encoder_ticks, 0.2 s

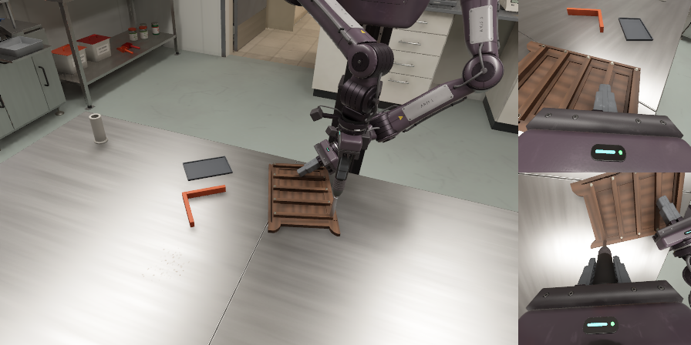R joints 83 -5 -115 52 -67 9 51, 538 18 944, -1 -1 -100, -99 -16 1, 31. L joints 32 21 -101 74 13 -7 -135, 385 -106 795, 41 -72 -56, -87 -49 0, 0. Torso joints 877. Base. Camera 1320 39 1490, -76 -23 -60, -32 95 4
2998,1992,744,2639,1285,2153,2626,31,2412,2290,901,2895,2194,1965,510,0,877,0,0,2048

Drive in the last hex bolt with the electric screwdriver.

2995,1994,742,2642,1291,2148,2625,0,2411,2284,899,2879,2178,1959,515,0,876,0,0,2048
